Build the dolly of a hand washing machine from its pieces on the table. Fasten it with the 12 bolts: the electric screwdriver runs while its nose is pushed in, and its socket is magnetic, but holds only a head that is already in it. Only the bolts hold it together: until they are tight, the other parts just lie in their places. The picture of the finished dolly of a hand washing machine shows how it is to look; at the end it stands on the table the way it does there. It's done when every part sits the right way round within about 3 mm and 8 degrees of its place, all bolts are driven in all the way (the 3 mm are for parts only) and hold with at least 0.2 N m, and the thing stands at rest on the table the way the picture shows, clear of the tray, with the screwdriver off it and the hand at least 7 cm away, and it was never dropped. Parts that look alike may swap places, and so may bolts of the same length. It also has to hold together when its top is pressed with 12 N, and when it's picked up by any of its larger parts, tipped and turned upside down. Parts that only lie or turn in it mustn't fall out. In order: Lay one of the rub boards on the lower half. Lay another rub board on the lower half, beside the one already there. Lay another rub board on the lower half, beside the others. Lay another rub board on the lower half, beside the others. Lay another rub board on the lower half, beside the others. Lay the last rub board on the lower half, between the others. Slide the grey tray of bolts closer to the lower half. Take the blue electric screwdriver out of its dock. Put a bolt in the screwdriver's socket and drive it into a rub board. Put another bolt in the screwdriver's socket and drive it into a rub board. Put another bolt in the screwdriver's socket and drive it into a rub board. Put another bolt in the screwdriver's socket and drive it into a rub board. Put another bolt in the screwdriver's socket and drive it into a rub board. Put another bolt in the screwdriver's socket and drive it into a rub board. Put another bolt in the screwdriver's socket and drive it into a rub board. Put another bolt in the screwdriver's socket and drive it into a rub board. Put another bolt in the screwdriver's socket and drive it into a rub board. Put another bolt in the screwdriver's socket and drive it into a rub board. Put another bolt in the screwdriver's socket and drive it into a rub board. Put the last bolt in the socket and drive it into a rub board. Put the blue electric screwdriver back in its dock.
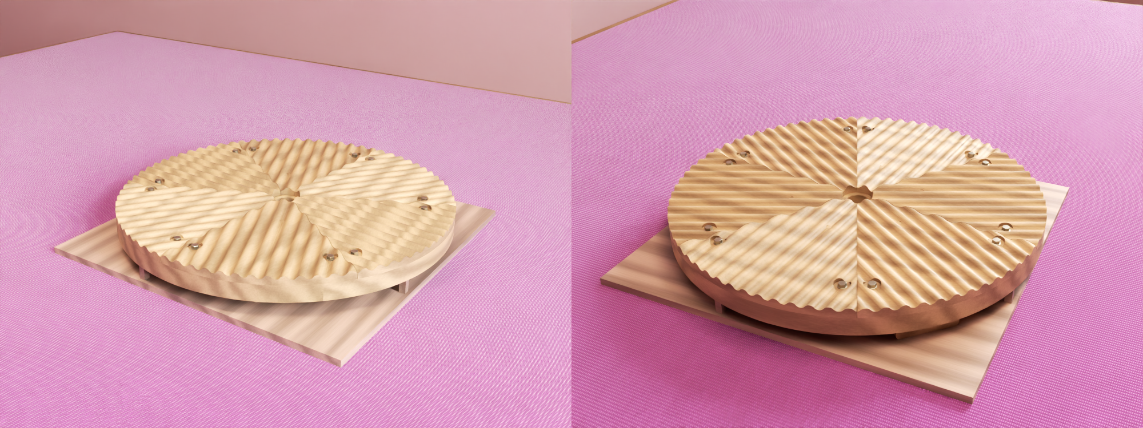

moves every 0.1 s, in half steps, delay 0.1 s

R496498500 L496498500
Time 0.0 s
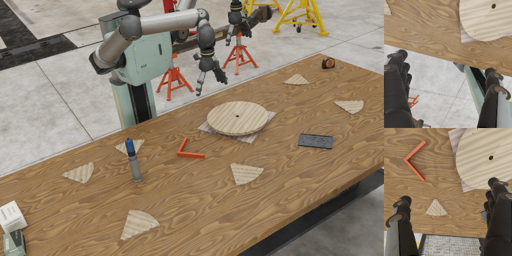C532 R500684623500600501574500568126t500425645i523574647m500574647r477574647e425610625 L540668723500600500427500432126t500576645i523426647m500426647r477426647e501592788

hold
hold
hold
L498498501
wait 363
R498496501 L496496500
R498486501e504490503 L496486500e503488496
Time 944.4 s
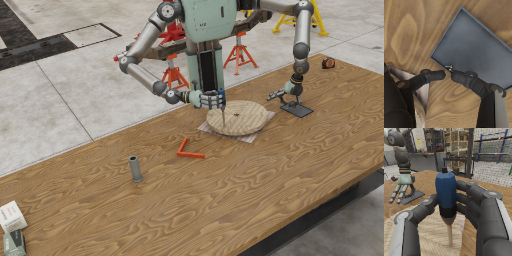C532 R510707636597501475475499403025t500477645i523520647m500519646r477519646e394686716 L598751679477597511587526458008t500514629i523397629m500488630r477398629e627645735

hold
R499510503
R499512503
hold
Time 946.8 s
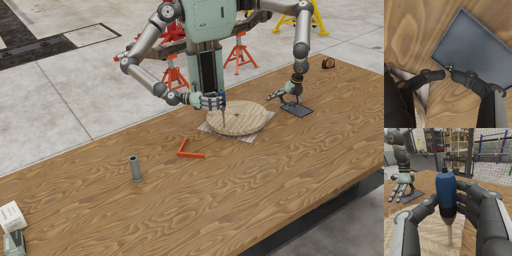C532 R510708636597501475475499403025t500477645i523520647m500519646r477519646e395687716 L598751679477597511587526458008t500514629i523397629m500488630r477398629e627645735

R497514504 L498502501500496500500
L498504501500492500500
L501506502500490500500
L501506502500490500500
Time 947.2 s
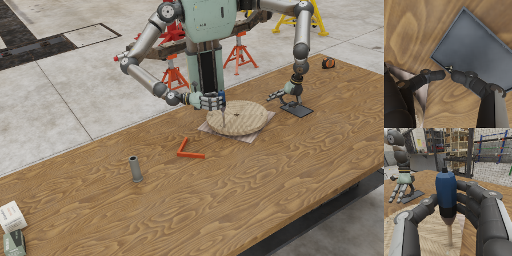C532 R510709636597501475475499403025t500477645i523520647m500519646r477519646e395687716 L598751679476597510588526461008t500514629i523397629m500488630r477398629e628646735

L500506500500490500500
L498506501500488500500
L499506503500490500500
L501506502500492500500
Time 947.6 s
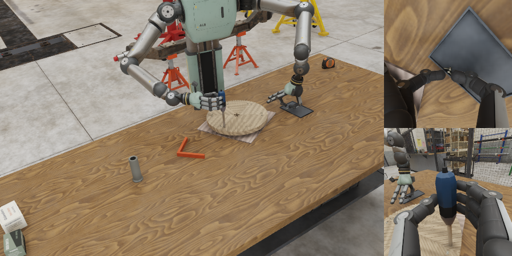C532 R510709636597501475475499403025t500477645i523520647m500519646r477519646e395687716 L598753679475597509591526469008t500514629i523397629m500488630r477398629e628647737

L500508500
L500510500
R499514503 L499506503
L499504503t500497499m500502500
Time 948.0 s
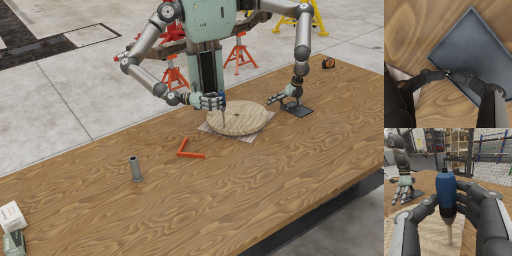C532 R510709636597501475475499403025t500477645i523520647m500519646r477519646e395687716 L598755679475597508592526471008t500514629i523397629m500488630r477398629e628649737

Lt500494499m500504500
Rt500530487i500481493m500480492 Lt500495500
Rt500529487i500480492m500479491r500479491 Lt500496500m500504500
Lt500496500m500505500
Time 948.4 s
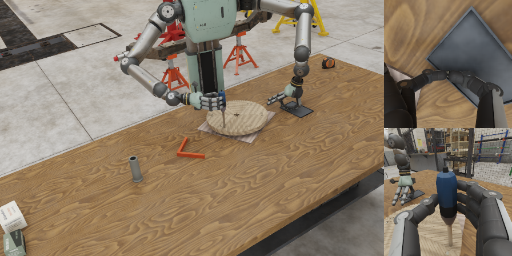C532 R510709636597501475475499403025t500477645i523520647m500520646r477519646e396687715 L598755679475597508592526471000t500509629i523397629m500492630r477398629e628649737

Rt500531486i500482493m500481492r500481492 L503498501t500500499m500502499r500501501
L507498501t500499499i500503502m500502499r500505504
L513498500499500498500t500498498i500504504m500503498r500506505
L517498498498500496500i500504504r500506505
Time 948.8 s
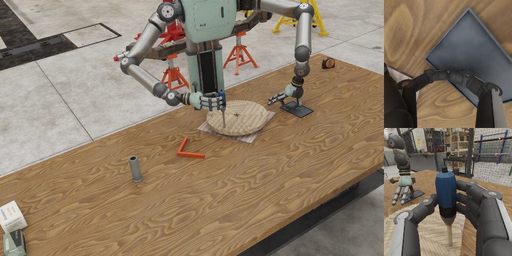C532 R510709636597501475475499403025t500477645i523520647m500519646r477519646e396687716 L599755679475597508592526471000t500509629i523399631m500493630r477400631e629649737

L521498497498500492500t500498499i500506505r500506505
L522500499498500492500i500504503r500505504e497490495
L521500497498500492500i500502501r500503502
L519500497t500499499i500496497m500502499r500498498
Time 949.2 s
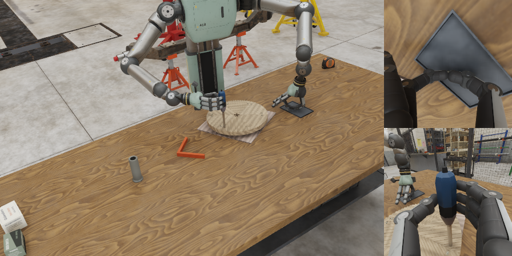C532 R510709636597501475475499403025t500477645i523520647m500519646r477519646e396687716 L604755678480598507593521471000t500509629i523407637m500493630r477407637e629647737

R497514504 Lt500500499i500492493m500501500r500493495
Lt500503500i500492494m500497500r500492494
Lt500505500i500493494m500495500r500494495
Li500496497r500497497
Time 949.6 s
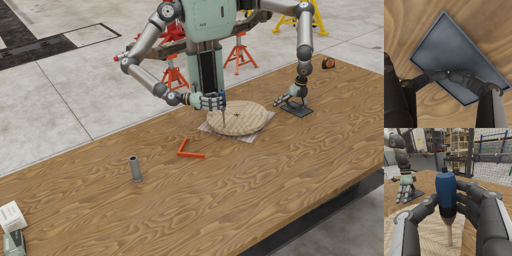C532 R510709636597501475475499403025t500477645i523520647m500519646r477519646e396687716 L605756678481598506594520471000t500510629i523402633m500492630r477400632e629647737

Li500497497
Li500498498
Lr500498498
L500498500499500498500i500496496
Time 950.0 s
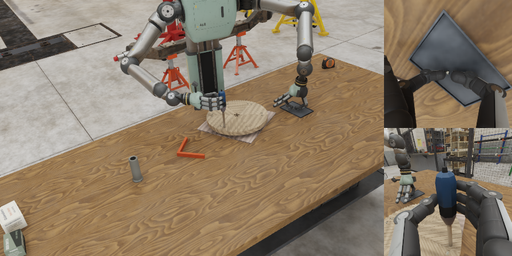C532 R510709636597501475475499403025t500477645i523520647m500519646r477519646e396687716 L605756678481598506594520471007t500513629i523400632m500488630r477402633e629647737

L500492500498500496500r500495496
L499484503498498496500
L499478503500492496500
L500480500500480496500
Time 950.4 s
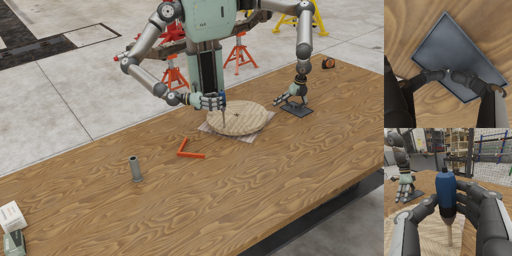C532 R510709636597501475475499403025t500477645i523520647m500519646r477519646e396687716 L606753678484599505594517472007t500514629i523400631m500488630r477400631e629646738

L497486499502458495500r500498498
L496496502504436491500
L496500502503422489500
L496500502499416489500r500497498
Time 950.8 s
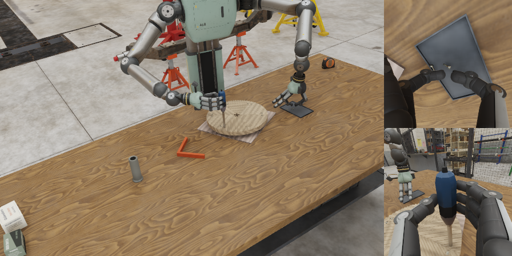C532 R510709636597501475475499403025t500477645i523520647m500519646r477519646e396687716 L605751678488599502599512509007t500514629i523400631m500488630r477399631e631646740

Rm500482493 L496498502497414490500e508510511
L496500502498414492500r500498498
L496498500494414494500
L494500501493414495500
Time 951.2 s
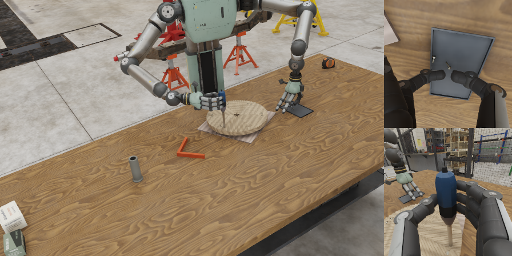C532 R510709636597501475475499403025t500477645i523520647m500519646r477519646e396688716 L605751678496600495574506567007t500514629i523400631m500488630r477397629e633649743

L496500502492422498500
L498500501492432498500
L498500501495450498500e500504500
L496498502496468500500
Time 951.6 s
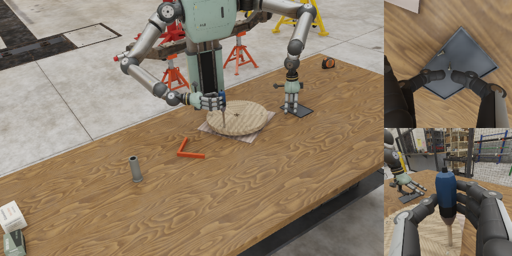C532 R510709636597501475475499403025t500477645i523520647m500519646r477519646e395688716 L604752678503599489528510595007t500514629i523400631m500488630r477397629e634653746

L498498501497486499500
hold
L498500501500500500500
hold
hold
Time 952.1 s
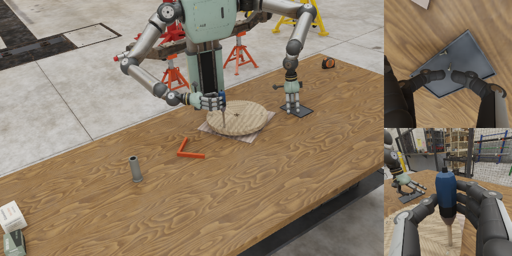C532 R510709636597501475475499403025t500477645i523520647m500519646r477519646e395688716 L604751678505599488519511598007t500514629i523400631m500488630r477397629e634653746

hold
R497512504
R497502504
R497488504
R497476504
R500462504e494482497
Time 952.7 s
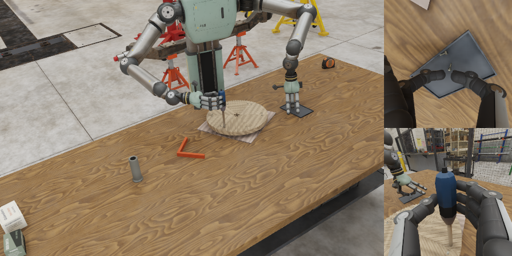C532 R510708636597502475475499403025t500477645i523519647m500519646r477519646e395687716 L604752678505599488519511598007t500514629i523400631m500488630r477397629e634653746

R508434510503506496500t500532485
R517432523510512492500i500483494
R540446544518524483500
R559466559526534477500
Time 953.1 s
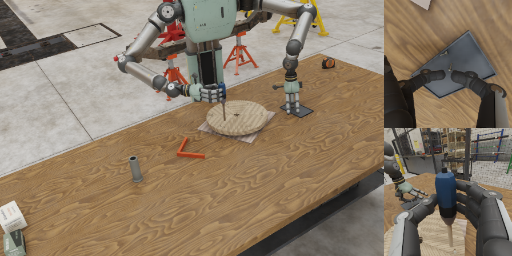C532 R512697638596501471471503404025t500477645i523519646m500519646r477519646e392685717 L604752678505599488519511598007t500514629i523400631m500488630r477397629e634652746

R570476569531538469500e539578551
R568476566529538466500
R563482561525534466500
R555484554520530471500
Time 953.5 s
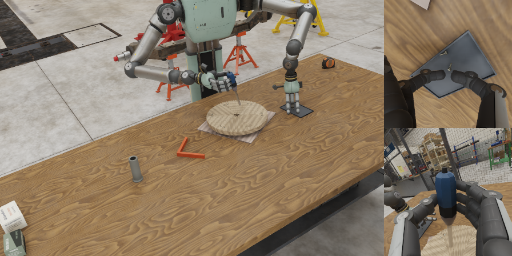C532 R525691650583491446450531419025t500477645i523519646m500519646r477519646e399700728 L604751678505599488519511598007t500514629i523400631m500488630r477397629e634652746

R541488541515522478500
R526490527509514484500
R511494512504506491500
hold
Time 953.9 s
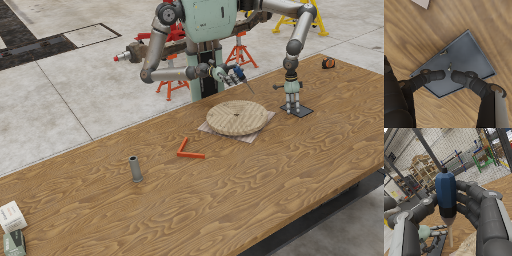C532 R534688658571485431444549433025t500477645i523519646m500519646r477519646e415715740 L604752678505599488519511598007t500514629i523400631m500488630r477397629e634652746

hold
hold
hold
hold
hold
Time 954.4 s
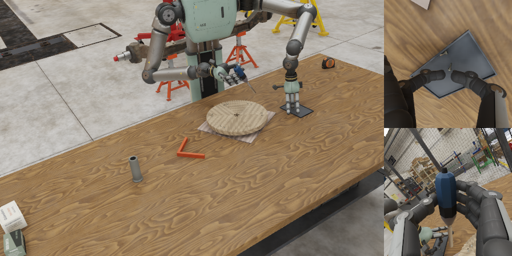C532 R535688659570485430445550433025t500477645i523519646m500519646r477519646e417715741 L604752678505599488519511598007t500514629i523400631m500488630r477397629e634652746

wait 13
L499500503500502500500
L499502503500504500500
L499504503500506500500
L498506501500508500500
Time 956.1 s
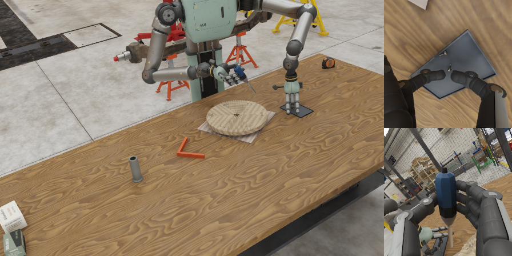C532 R535688659570485430445550433025t500477645i523519646m500519646r477519646e416715741 L604752678504599488521511597007t500514629i523400631m500488630r477397629e634652746

L496506502500510500500
L496506502500510500500
L499506503500510500500
L499506503500508500500
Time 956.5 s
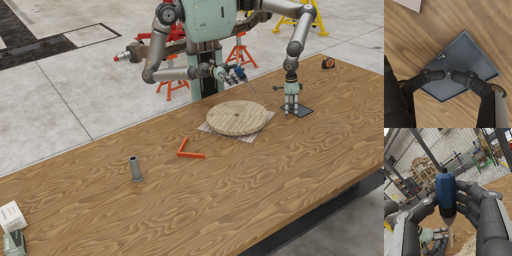C532 R535688659570485430445550433025t500477645i523519646m500519646r477519646e416715741 L604754678504599488528511595007t500514629i523400631m500488630r477397629e634653746

L497506504
L497506504
L498506501
L498504501
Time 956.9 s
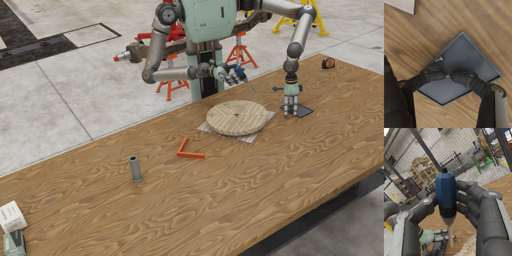C532 R535688659570485430445550433025t500477645i523519646m500519646r477519646e416715741 L604756678503599488530511595007t500514629i523400631m500488630r477397629e634654746

L498502501
hold
Lt500499501i500498498m500502500
L499500503t500496501m500505500
L499502503
Lt500496500i500497497m500505500
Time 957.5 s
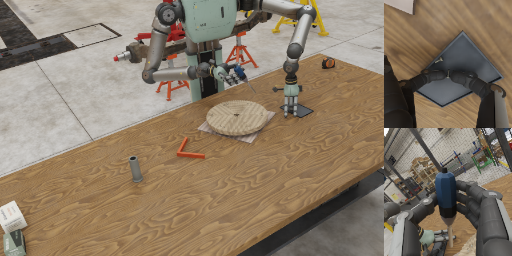C532 R535688659570485430445550433025t500477645i523519646m500519646r477519646e417715741 L604756678503599488530511595005t500512628i523400632m500490630r477397629e634654746

Lt500497501m500504500
Lt500497501
L498500501t500501500m500502499r500501501
L498496501t500499498i500498498m500506496r500504503
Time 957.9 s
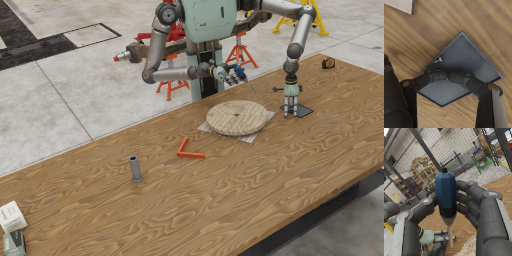C532 R535688659570485430445550433025t500477645i523519646m500519646r477519646e417715741 L604756679503599488530511595000t500509628i523401632m500494631r477397629e634654746

L498492501i500501500r500506505
L498484501t500496498i500502501m500507496r500506505
L498478501i500502501r500506505
L498472501t500495497i500501500m500507496r500506505
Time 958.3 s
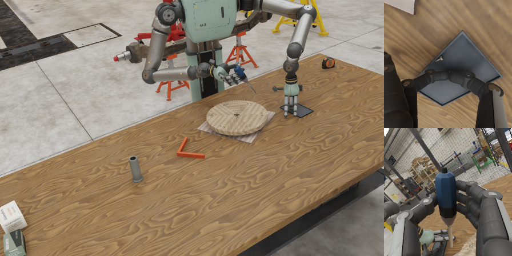C532 R535688658570485430445550433025t500477645i523519646m500519646r477519646e417715741 L604755678503599488530511595000t500509628i523405636m500495630r477402633e634654746

L500470500t500495497i500499500m500508495r500507505
L500478500t500494497i500499499m500509495r500506504
Lt500494496i500499499m500510494r500505503
L499498503t500493496i500502501m500511494r500505503
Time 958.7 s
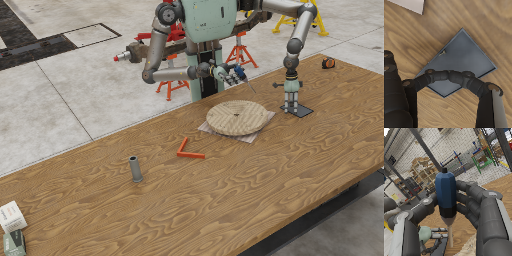C532 R535688659570485430445550433025t500477645i523519646m500519646r477519646e416715741 L604750678503599488530511595000t500509628i523408638m500495630r477409639e635651746

Ri500484494 Li500506504m500511493r500506503
Li500506504r500506503
Li500506503r500506503
Li500503502m500510494r500506503
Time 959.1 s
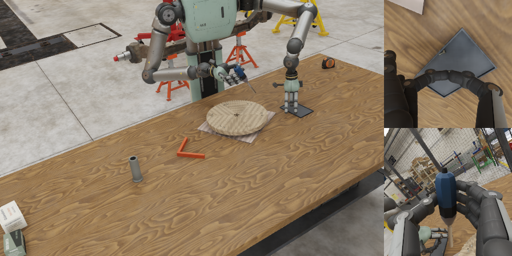C532 R535688659570485430445550433025t500477645i523519646m500519646r477519646e416715741 L604750678503599488530511595000t500509629i523412641m500495631r477416642e635651746

Lt500496497i500501500m500506496r500502501
Lt500497498i500499499m500505498r500496498
Li500496497r500492496
Li500495497r500491495
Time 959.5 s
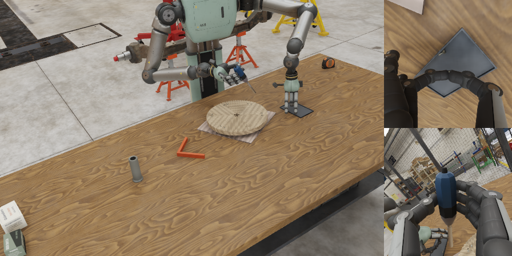C532 R535688659570485430445550433025t500477645i523519646m500519646r477519646e416715741 L604750678503599488530511595000t500509629i523415642m500495631r477418643e635651746

Li500495497r500493496
Li500496498
Li500497498r500497498
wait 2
Lm500504498
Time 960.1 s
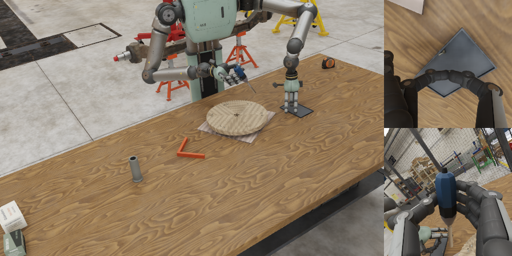C532 R535688659570485430445550433025t500477645i523519646m500519646r477519646e416715741 L604750678503599488530511595000t500509629i523408638m500495631r477408638e635651746

hold
Rt500532484
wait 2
L498492501t500496497
R498498501 L499478503
L496458502498506501500
R501498502 L492438502496514502500
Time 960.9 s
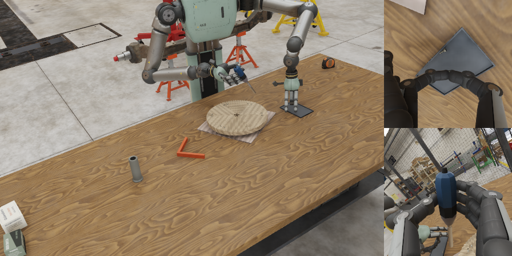C532 R535688658570485430445550433025t500477645i523519646m500519646r477519646e417715741 L604747678503599487531511595000t500509629i523408638m500495631r477408638e635651747

L484436500494530506500
L475454500491552509500
L470474498488568511500e516486525
L467486498483574511500
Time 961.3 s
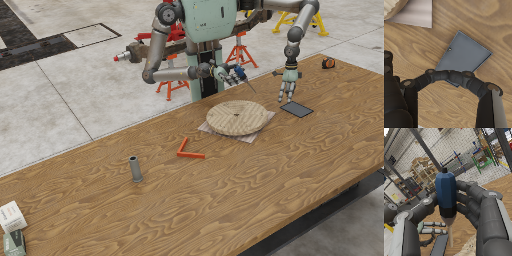C532 R535688658570485430445550433025t500477645i523519646m500519646r477519646e417715741 L600736678493598482556518581000t500509629i523408638m500495631r477408638e639646751

L466488496479572512500
L466490496475570509500
L467490498472570506500
R498498501 L467490498469570506500
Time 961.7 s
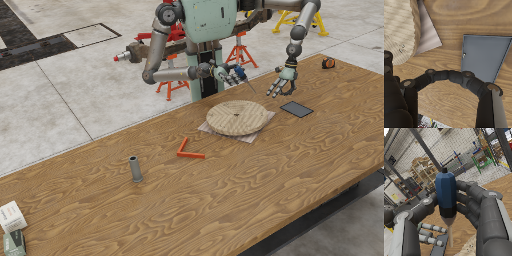C532 R535688658570485430445550433025t500477645i523519646m500519646r477519646e417716741 L592734676475594475587533536000t500509629i523408638m500495631r477408638e642645757

Re499494494 L467492498467566507500e510502522
L467492498462566505500
L469492497458564502500
L467492498458562502500
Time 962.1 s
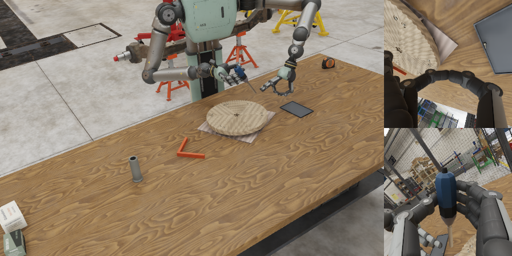C532 R535688658570485430445550433025t500477645i523519646m500519646r477519646e417715740 L585732675457585468590538480000t500509629i523408638m500495631r477408638e644646763

L467492498455558502500
L466492496450558500500
L459492495447556499500
L448490492446552497500e496510493
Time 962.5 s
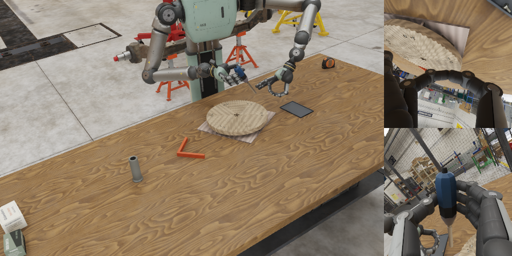C532 R535689658570485430445550433025t500477645i523519646m500519646r477519646e417715740 L577730674442572463570522432000t500509629i523408638m500495631r477408638e645649766

L437490489456540499500
L428488485475522500500
L431488486488510500500
L450490488
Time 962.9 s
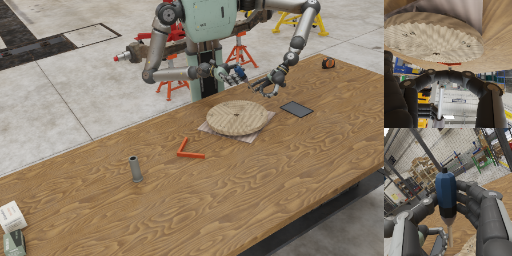C532 R535689658570485430445550433025t500477645i523519646m500519646r477519646e417715740 L563728671433563461551501414000t500509629i523408638m500495631r477408638e643651763

R498496501 L471492493
L488496500m500503499
hold
hold
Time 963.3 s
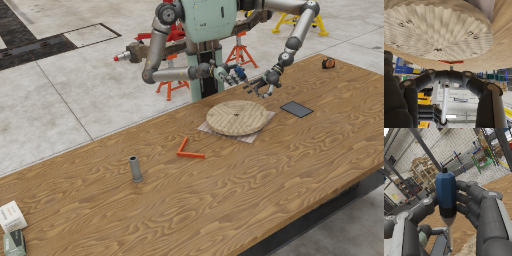C532 R535688658570485430445550433025t500477645i523519646m500519646r477519646e417715740 L558727669433563461550500414000t500509629i523408638m500495631r477408638e642652759

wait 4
Rm500482494
hold
hold
hold
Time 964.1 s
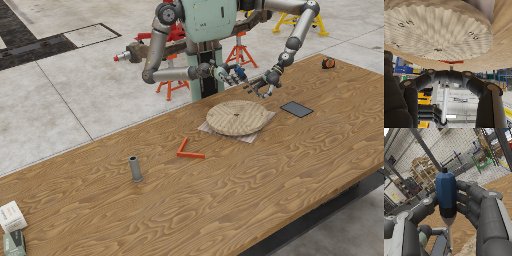C532 R535688658570485430445550433025t500477645i523520647m500519646r477519646e417715740 L558727669433563461550500414000t500509629i523408638m500495631r477408638e642652759

Rm500482493
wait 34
Rr500481493
hold
hold
hold
hold
hold
hold
hold
hold
hold
hold
hold
hold
hold
hold
hold
hold
hold
hold
hold
hold
hold
hold
Ri500484495
hold
hold
Ri500483494
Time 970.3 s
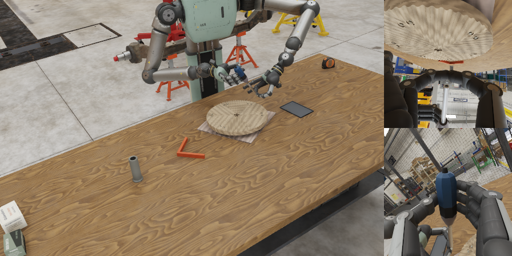C532 R535688658570485430445550433025t500477645i523520647m500519646r477519646e417715740 L558727669433563461550500414000t500509629i523408638m500495631r477408638e642652759

hold
hold
hold
hold
hold
hold
hold
hold
hold
hold
hold
hold
hold
hold
hold
hold
hold
hold
hold
hold
hold
hold
Rt500531485
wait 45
Rr500480492
hold
hold
hold
hold
hold
L494490501
L489484501i500501500
L488484500i500501501r500501501
L493488499i500501501r500502501
L495488498i500502501
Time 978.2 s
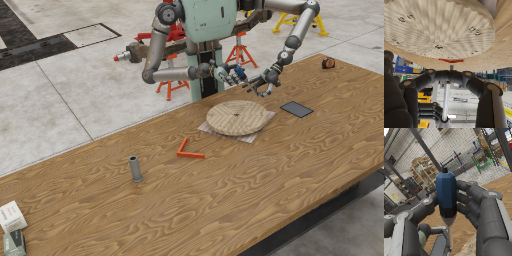C532 R535688658570485430445550433025t500477645i523520647m500519646r477519646e417715740 L557725669433563461550500414000t500509629i523409638m500495631r477408638e642652759

L495488498r500502501
L493490499i500502501r500501501
L493490499r500501501
L493488499
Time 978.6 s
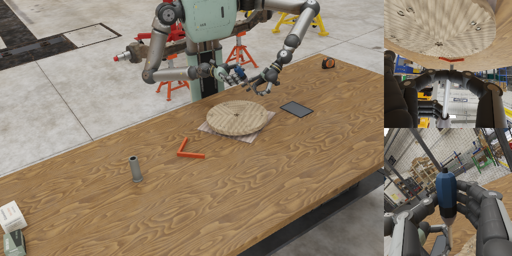C532 R535688658570485430445550433025t500477645i523520647m500519646r477519646e417715740 L556723668433563461550500414000t500509629i523411639m500495631r477411639e641651758

L492486498i500501501r500502501
L492486498t500495496i500502501m500504498r500502501
L492486498i500504502m500505498r500503502
L492486498t500494496i500506503r500505503
